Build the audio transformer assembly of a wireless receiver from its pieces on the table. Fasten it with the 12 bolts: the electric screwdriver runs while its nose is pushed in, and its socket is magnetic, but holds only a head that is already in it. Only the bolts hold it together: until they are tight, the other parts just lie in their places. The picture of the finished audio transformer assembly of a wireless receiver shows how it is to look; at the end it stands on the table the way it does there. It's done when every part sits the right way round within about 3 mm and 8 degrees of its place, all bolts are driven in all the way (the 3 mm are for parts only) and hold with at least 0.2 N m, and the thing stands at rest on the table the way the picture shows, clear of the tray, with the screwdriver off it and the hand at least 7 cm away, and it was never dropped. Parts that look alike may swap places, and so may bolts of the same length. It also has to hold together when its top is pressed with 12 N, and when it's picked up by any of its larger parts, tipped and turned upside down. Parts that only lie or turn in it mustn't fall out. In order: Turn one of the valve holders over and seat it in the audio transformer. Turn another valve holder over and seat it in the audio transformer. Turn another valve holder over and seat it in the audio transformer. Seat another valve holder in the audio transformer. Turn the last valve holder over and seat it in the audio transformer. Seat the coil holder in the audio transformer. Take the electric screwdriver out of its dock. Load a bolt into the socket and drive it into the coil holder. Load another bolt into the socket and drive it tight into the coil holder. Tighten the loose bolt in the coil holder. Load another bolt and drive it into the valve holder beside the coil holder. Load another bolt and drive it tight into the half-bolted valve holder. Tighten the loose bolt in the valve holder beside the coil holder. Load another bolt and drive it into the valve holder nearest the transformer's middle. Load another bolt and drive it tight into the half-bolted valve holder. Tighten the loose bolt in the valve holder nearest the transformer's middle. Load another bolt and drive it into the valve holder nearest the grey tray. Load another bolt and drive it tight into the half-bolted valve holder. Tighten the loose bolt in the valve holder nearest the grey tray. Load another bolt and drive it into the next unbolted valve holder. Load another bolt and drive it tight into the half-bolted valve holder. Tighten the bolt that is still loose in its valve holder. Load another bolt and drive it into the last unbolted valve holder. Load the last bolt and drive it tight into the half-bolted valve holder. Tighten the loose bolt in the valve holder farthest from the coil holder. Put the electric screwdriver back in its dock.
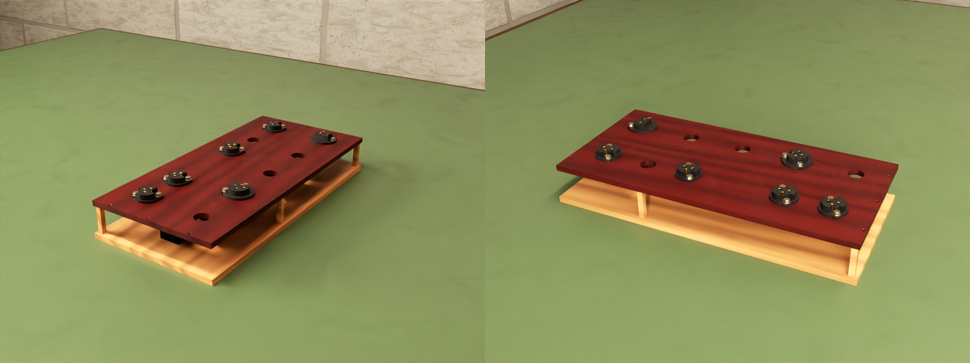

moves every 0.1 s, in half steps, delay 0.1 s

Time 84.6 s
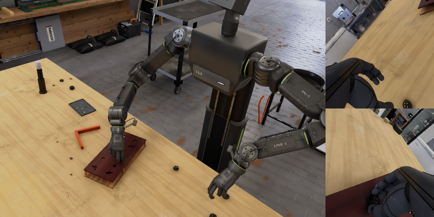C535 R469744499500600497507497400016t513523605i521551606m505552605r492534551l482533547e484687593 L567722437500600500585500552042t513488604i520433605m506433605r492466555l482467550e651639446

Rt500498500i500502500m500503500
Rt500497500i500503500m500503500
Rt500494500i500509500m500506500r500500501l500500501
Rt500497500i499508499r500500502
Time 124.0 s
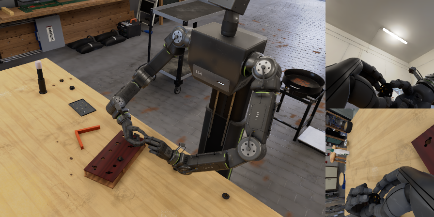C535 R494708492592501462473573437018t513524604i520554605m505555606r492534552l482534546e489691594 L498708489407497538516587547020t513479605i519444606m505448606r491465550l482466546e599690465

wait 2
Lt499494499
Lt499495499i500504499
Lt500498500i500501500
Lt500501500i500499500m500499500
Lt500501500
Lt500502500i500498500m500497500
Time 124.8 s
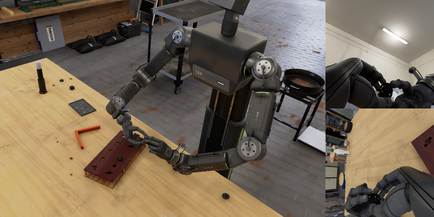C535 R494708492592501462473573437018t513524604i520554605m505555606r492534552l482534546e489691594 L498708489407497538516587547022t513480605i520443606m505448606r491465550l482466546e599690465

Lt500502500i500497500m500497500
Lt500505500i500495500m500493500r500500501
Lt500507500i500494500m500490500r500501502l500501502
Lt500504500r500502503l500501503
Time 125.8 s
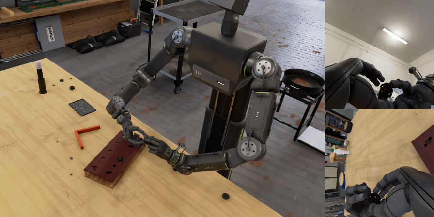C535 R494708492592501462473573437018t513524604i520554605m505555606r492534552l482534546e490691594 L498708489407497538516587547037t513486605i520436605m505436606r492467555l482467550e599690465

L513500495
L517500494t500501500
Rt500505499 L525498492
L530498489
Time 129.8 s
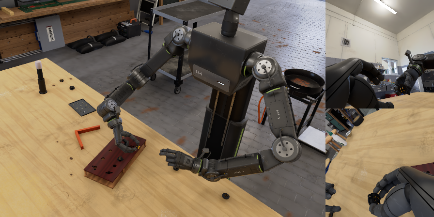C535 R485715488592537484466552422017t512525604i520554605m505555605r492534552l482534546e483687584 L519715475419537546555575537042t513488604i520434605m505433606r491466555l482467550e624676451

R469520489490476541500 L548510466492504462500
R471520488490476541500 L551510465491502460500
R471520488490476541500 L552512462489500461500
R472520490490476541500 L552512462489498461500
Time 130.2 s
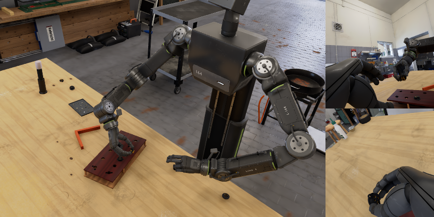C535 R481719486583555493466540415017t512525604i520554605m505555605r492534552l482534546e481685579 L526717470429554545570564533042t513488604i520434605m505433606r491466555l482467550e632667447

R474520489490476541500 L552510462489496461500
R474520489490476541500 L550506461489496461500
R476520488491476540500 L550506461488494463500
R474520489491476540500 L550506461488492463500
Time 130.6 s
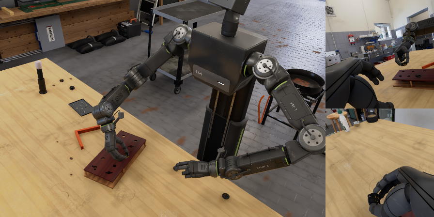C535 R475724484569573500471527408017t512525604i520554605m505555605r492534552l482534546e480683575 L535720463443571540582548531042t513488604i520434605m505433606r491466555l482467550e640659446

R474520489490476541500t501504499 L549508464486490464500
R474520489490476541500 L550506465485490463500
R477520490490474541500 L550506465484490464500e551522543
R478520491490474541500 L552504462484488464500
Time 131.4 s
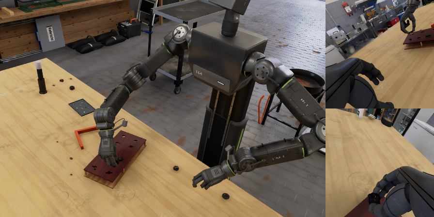C535 R465732480527596505492507401017t513525604i520555605m505555605r492534552l482534546e479681571 L553723449474594521591517537042t513488604i520434605m505433606r491466555l482467550e654657454

R476524492492480533500 L550498465480482470500
R484524495492484529500 L548498466481482472500
R490524498495488521500 L540498468483484475500
R494520501496492513500 L536498475485486480500
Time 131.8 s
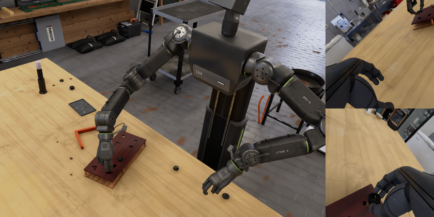C535 R460737478505600502504501400017t513525604i520555605m505555605r492534552l482534546e479681570 L563723441491599506588505547042t513488604i520434605m505433606r491466555l482467550e657653455

R496516500 L527496482490490485500
R498510501 L519496488493494490500
L511498495496496493500
hold
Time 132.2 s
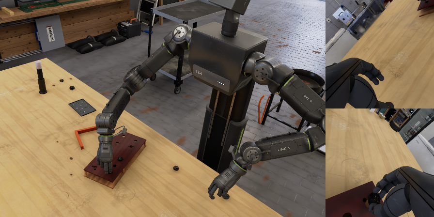C535 R459739478501600500507500400017t513525604i520555605m505555605r492534552l482534546e480682569 L568722437499600500586500552042t513488604i520434605m505433606r491466555l482467550e658651454

hold
hold
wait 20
R500502504497498504500
R501508506494494505500
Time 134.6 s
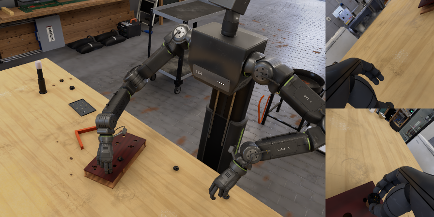C535 R459740478501600500507500400017t513525604i520555605m505555605r492534552l482534546e480682569 L568722437501600500585500552042t513488604i520434605m505433606r491466555l482467550e658651454

R501510506
R500510504496496505500
R501508502
R503508501
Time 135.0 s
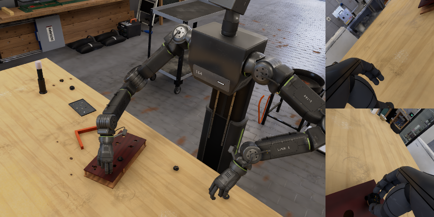C535 R459741478498600498509498400017t513525604i520555605m505555605r492534552l482534546e481683571 L568722437501600500585500552042t513488604i520434605m505433606r491466555l482467550e658651454

R503506501500500500500
R501506502
hold
hold
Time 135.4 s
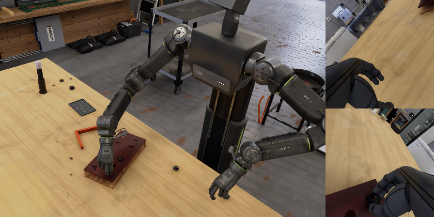C535 R459743478498600498510498400017t513525604i520555605m505555605r492534552l482534546e481683570 L568722437501600500585500552042t513488604i520434605m505433606r491466555l482467550e658651454

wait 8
Rt500504499
R501500502
R501502502
R499504503
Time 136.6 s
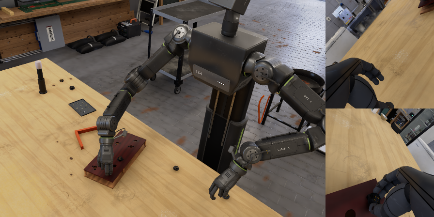C535 R459743478498600498510498400017t513525604i520555605m505555605r492534552l482534546e481683570 L568722437501600500585500552042t513488604i520434605m505433606r491466555l482467550e658651454

R500504504
R500504504
R500504504
hold
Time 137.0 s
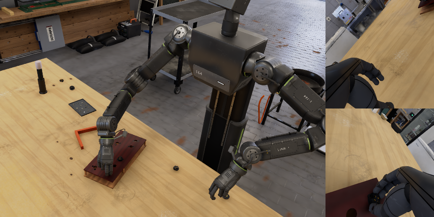C535 R459744478498600498510498400017t512525604i520555605m505555605r492534552l482534546e481683570 L568722437501600500585500552042t513488604i520434605m505433606r491466555l482467550e658651454

hold
R501502502t500502500m500499500
Rt500501500i500499500m500499500
Rt500499500i500501500m500501500
Rt500498500i500502500m500502500
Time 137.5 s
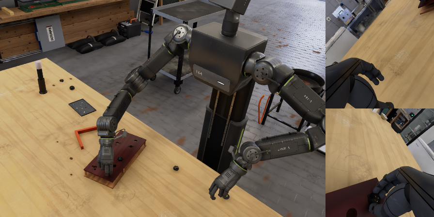C535 R459744478498600498510498400017t512525604i520555605m505555605r492534552l482534546e482683570 L568722437501600500585500552042t513488604i520434605m505433606r491466555l482467550e658651454

Rt500497500i500503500m500503500
Rt500496500i500503500m500503500
Rt500494500i500504500m500504500
Rt500493501i500502500
Rt500493501
hold
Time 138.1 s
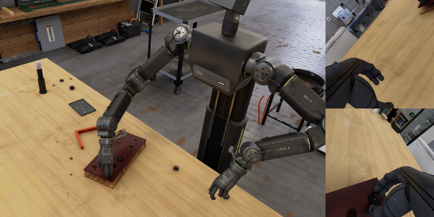C535 R459744478498600498510498400026t512522604i520560605m505561605r492534552l482534546e482683570 L568722437501600500585500552042t513488604i520434605m505433606r491466555l482467550e658651454

R500500504t500494501
R500496504
R500490504
R501482502t501497500
R498474505t501496500i500505500m500505500r500500501l500500501
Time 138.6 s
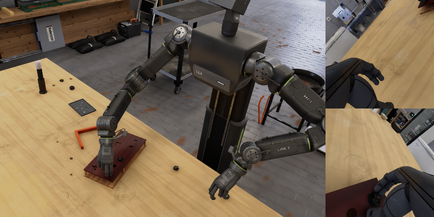C535 R459743479498600498510498400032t512516605i520560605m505561605r492534552l482534546e481683570 L568723437501600500585499552042t513488604i520434605m505433606r491466555l482467550e658651454

R492466511t500496500i500507500m500506500r500500502l500499502
R488464515r500499502
R485464519r500500502l500499502
R488472515r500500502
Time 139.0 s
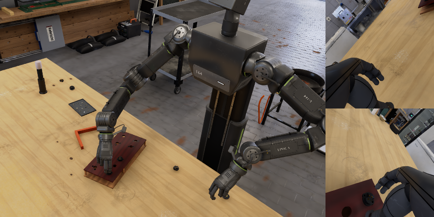C535 R458739480498600498510498400041t513513605i520566605m505566605r492534553l482533548e480682572 L568722437501600500585500552042t513488604i520434605m505433606r491466555l482467550e658651454

R492482511l500500501
Rl500500501
hold
hold
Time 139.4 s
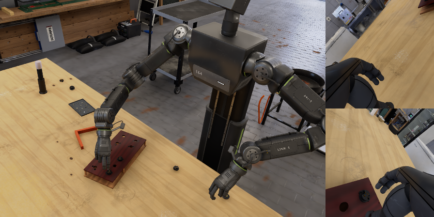C535 R456735481498600498509498400042t512512605i520567605m505567605r492534555l482533550e478681574 L568722437501600500585500552042t513488604i520434605m505433606r491466555l482467550e658651454

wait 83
L503500505500502500500
L511506512500504500500
L523518522498508501500
L538534539498514501500
L553548551499520503500
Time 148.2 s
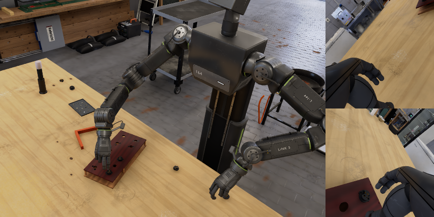C535 R456735481498600498510498400042t512512605i520567605m505567605r492534555l482533550e478681574 L569724438500600500586500551042t513488604i520434605m505433606r491466555l482467550e659650455

L563558562501522502500
L570562565501524502500
L569562568500524500500
L562558565500524500500
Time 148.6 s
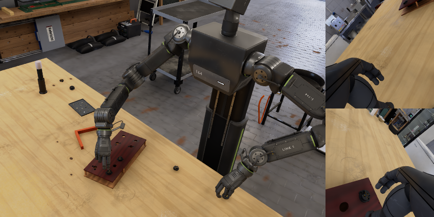C535 R457735481498600498510498400042t512512605i520567605m505567605r492534555l482533550e478681574 L579733447499600499592501540042t513488604i520434605m505433606r491466555l482467550e662646457

L550546553500518500500
L536532540500512500500
hold
L510506511
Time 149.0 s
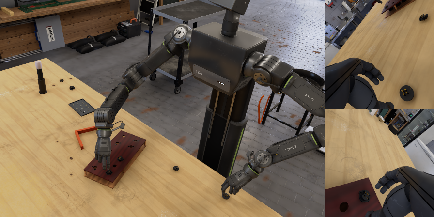C535 R457735481498600498510498400042t512512605i520567605m505567605r492534555l482533550e478681574 L588741456499600499596502529042t513488604i520434605m505433606r491466555l482467550e665647459

L503500505500502500500
hold
hold
L501498502
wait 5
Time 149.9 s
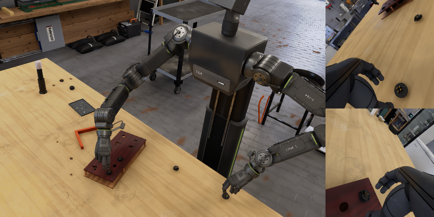C535 R456735481498600498510498400042t512512605i520567605m505567605r492534555l482533550e478681574 L589742457499600499596502528042t513488604i520434605m505433606r491466555l482467550e665647460

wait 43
L501500502500502500500
L501502502500506500500
L500506504500514500500
L501508506500526500500
L501510506500536500500
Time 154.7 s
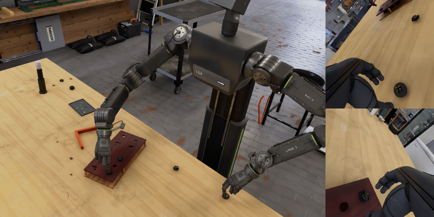C535 R456735481498600498510498400042t512512605i520567605m505567605r492534555l482533550e478681574 L589743458499600500597501523042t513488604i520434605m505433606r491466555l482467550e665647459

L503510505500540500500
L503508505500540500500
L503506505500536500500
L501506506501534502500
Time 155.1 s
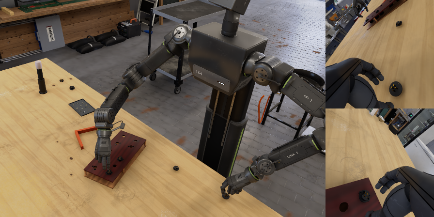C535 R456735481498600498509498400042t512512605i520567605m505567605r492534555l482533550e478681574 L589745458499600500600501503042t513488604i520434605m505433606r491466555l482467550e662646456

L500506504501528502500
L499504503498522501500
L503502501497514499500
L503500501499508498500
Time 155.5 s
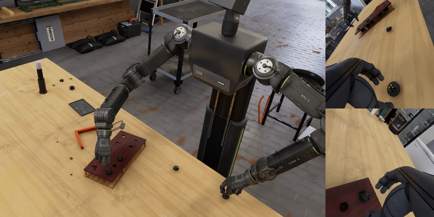C535 R456735481498600498509498400042t512512605i520567605m505567605r492534555l482533550e478681574 L589746459498600500599502484042t513488604i520434605m505433606r491466555l482467550e657644451

hold
hold
L500500504
hold
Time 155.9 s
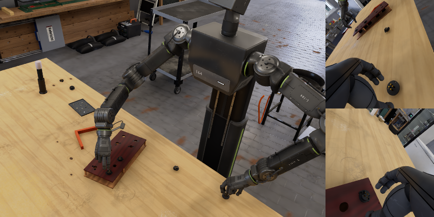C535 R456735481498600498510498400042t512512605i520567605m505567605r492534555l482533550e478681574 L589746458499600500598501482042t513488604i520434605m505433606r491466555l482467550e655642449

hold
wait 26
L496502506
L492510511
L488518515
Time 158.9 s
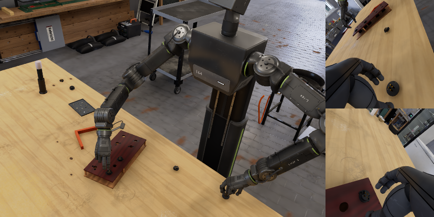C535 R456735481498600498510498400042t512512605i520567605m505567605r492534555l482533550e478681574 L589746459499600500598501482042t513488604i520434605m505433606r491466555l482467550e655643449

L487524518500498500500
L488526515
L492528511
L496524506
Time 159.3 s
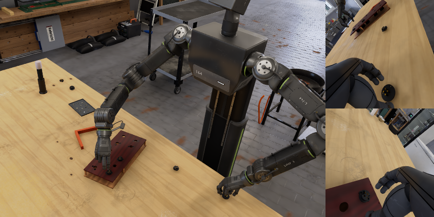C535 R456735481498600498510498400042t512512605i520567605m505567605r492534555l482533550e478681574 L586751461499600501598501483042t513488604i520434605m505433606r491466555l482467550e655648451

L499522503
L501516502
L502512499
L501508502
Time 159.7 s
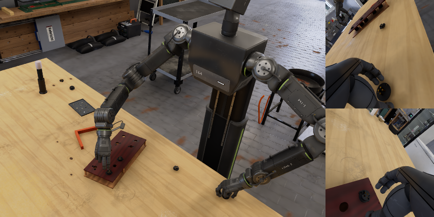C535 R456735481498600498510498400042t512512605i520567605m505567605r492534555l482533550e478681574 L586754461499600501599501483042t513488604i520434605m505433606r491466555l482467550e654652452

hold
L501504502
Lt500499500m501501499
Lt500495500i500505500m501505500
Lm500505500
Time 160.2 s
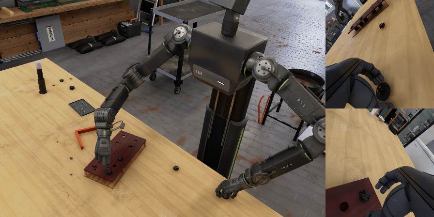C535 R456735482498600498510498400042t512512605i520567605m505567605r492534555l482533550e478681574 L586755461499600500599501483042t513489604i520434605m505434605r491466555l482467550e654652451

Lm500505500
Li500504500m500505500
Lt500495500i500504500m500505500
Lt500499500i500504500m500505500
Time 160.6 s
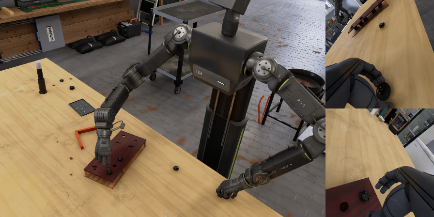C535 R457735482498600498510498400042t512512605i520567605m505567605r492534555l482533550e478681574 L586755461499600500599501483036t513488604i520439605m505439605r491466555l482467550e654652451

Li500504500m500505500
Li500504500m500505500
Li500504500m500505500
Li500504500m500505500
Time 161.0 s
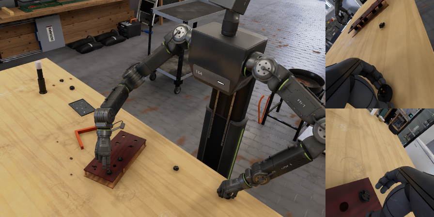C535 R456735481498600498510498400042t512512605i520567605m505567605r492534555l482533550e478681574 L586755461499600500599501483031t513488604i520444605m506445605r491466555l482467550e654652451

Li500504500m500505500
Li500504500m499500500
Lm500499500
Lt500492500i500501500m500503499
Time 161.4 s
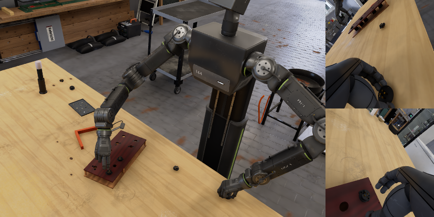C535 R456735482498600498509498400042t512512605i520567605m505567605r492534555l482533550e478681574 L586755461499600500599501483029t513489604i520448605m505448605r491466555l482467550e654652451

Lt500488499i499503499m500505498r500500498l500500498
Lt500484498i499505498m500507497
Lr500500497l501500498
Lt501484498i499506498m500507498l501500498
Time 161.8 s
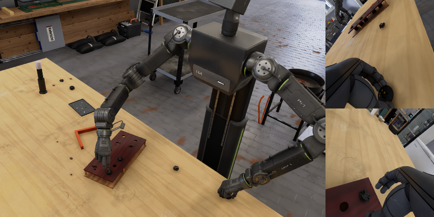C535 R456735482498600498510498400042t512512605i520567605m505567605r492534555l482533550e478681574 L586755461499600500599501483026t513488605i520449605m506449605r491466554l482467548e654652451

Lr500500498
Lr500500498l500500498
Lr500500498l500500498
Lt500485498m499506498r500500498
L502500504t500487498i500505499m499505498r500500498l500500498
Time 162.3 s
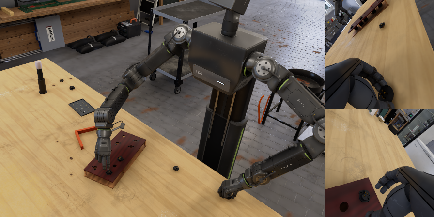C535 R456735482498600498510498400042t512512605i520567605m505567605r492534555l482533550e478681574 L586755461499600500599501483026t513488605i520449605m506450605r492467551l482467545e654652451

L502496504t500488498i500504499m499504498r500499498
L500492504t500489499m500504499l500499499
L500486504t501491499i499504499
L500478504r500499500l500499500
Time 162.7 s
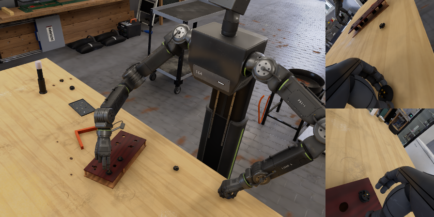C535 R456735481498600498510498400042t512512605i520567605m505567605r492534555l482533550e478681574 L586754461499600500599501483026t513487605i520448605m505449606r492466549l482466544e654652452

L500474504t501492499i499504499
L499474503r500499501l500500501
L501478502
L501486502
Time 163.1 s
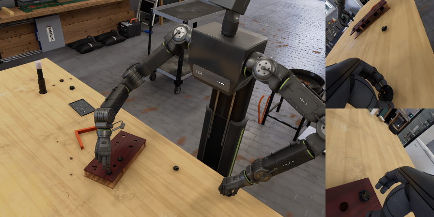C535 R456735481498600498509498400042t512512605i520567605m505567605r492534555l482533550e478681574 L586750462499600500599501483027t513488605i520448606m506449606r492465549l482466544e655649452

Ll500500501
hold
Lt500492499i499503499r500500501
hold
hold
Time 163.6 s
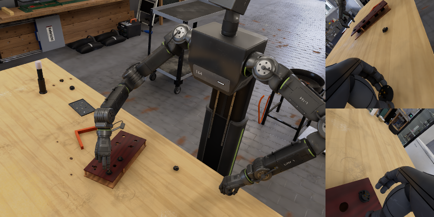C535 R456735481498600498510498400042t512512605i520567605m505567605r492534555l482533550e478681574 L586749461499600500599501483027t513488605i520448606m506449606r492465550l482466545e656648451

hold
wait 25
Lm499505498
hold
hold
